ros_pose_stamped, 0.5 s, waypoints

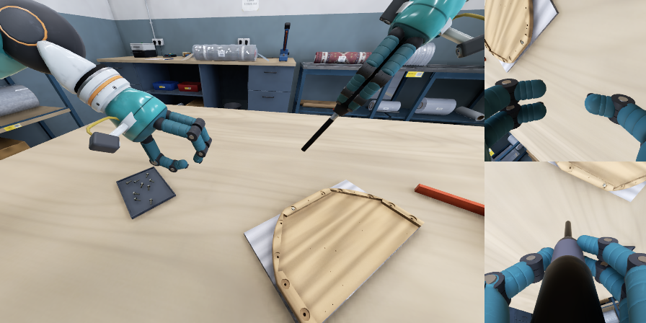R 530 -112 218, 0 42 -91, -92 35 16, 19, tips 0 -17 144, 12 19 146, -12 18 146. L 416 155 117, 16 -60 -78, 3 80 -60, 33, tips 0 26 129, 12 -24 131, -12 -24 131. Base. Head 12 36. Camera 194 18 297, 79 16 -59, 20 -98 0
right_pose: {position: {x: 0.5302, y: -0.1125, z: 0.2180}, orientation: {x: -0.543, y: 0.812, z: 0.178, w: 0.122}}
right_gripper: {position: 0.0188}
right_thumb: {thumb_x: 0.0000, thumb_y: -0.0173, thumb_z: 0.1439}
right_index: {index_x: 0.0115, index_y: 0.0191, index_z: 0.1456}
right_middle: {middle_x: -0.0115, middle_y: 0.0181, middle_z: 0.1458}
left_pose: {position: {x: 0.4158, y: 0.1546, z: 0.1173}, orientation: {x: -0.012, y: 0.944, z: -0.319, w: 0.080}}
left_gripper: {position: 0.0332}
left_thumb: {thumb_x: 0.0000, thumb_y: 0.0259, thumb_z: 0.1292}
left_index: {index_x: 0.0115, index_y: -0.0244, index_z: 0.1306}
left_middle: {middle_x: -0.0115, middle_y: -0.0245, middle_z: 0.1306}
base: {forward: 0.0000, left: 0.0000, turn_left: 0.000}
head: {pan: 0.205, tilt: 0.629}

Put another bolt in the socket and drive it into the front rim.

right_pose: {position: {x: 0.5300, y: -0.1126, z: 0.2189}, orientation: {x: -0.542, y: 0.813, z: 0.178, w: 0.122}}
right_gripper: {position: 0.0041}
right_thumb: {thumb_x: 0.0000, thumb_y: 0.0105, thumb_z: 0.1291}
right_index: {index_x: 0.0115, index_y: -0.0047, index_z: 0.1357}
right_middle: {middle_x: -0.0115, middle_y: -0.0049, middle_z: 0.1358}
left_pose: {position: {x: 0.4173, y: 0.2131, z: 0.0890}, orientation: {x: 0.335, y: 0.923, z: -0.157, w: 0.107}}
left_gripper: {position: 0.0053}
left_thumb: {thumb_x: 0.0000, thumb_y: 0.0081, thumb_z: 0.1224}
left_index: {index_x: 0.0115, index_y: -0.0104, index_z: 0.1252}
left_middle: {middle_x: -0.0115, middle_y: -0.0104, middle_z: 0.1252}
base: {forward: 0.0000, left: -0.0001, turn_left: 0.000}
head: {pan: 0.204, tilt: 0.629}
